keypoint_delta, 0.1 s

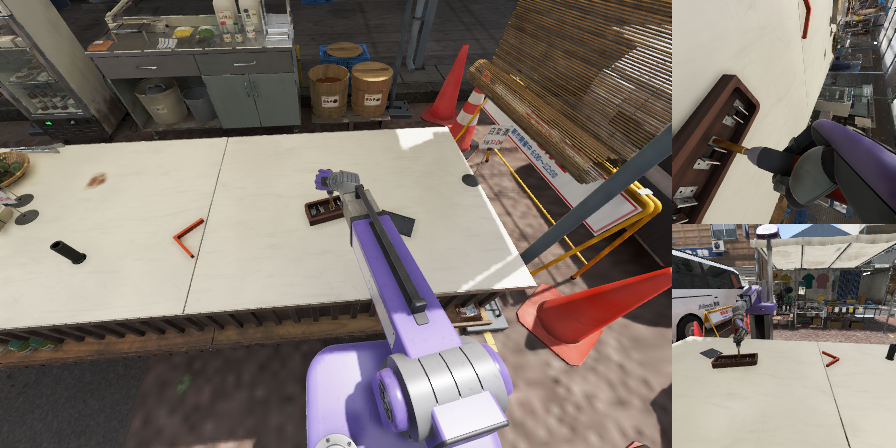R -20 740 731, 27 66 70, -96 17 21, 7, tips 14 38 120, 21 65 123, 4 55 120, -12 58 120, -27 60 108. Base. Head -5 54. Camera 1653, 0 81 59, 100 0 0

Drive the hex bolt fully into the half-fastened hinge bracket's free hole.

R500503500494501500507498498t505526486i499480494m500498499r500499500l500499500 B500500500
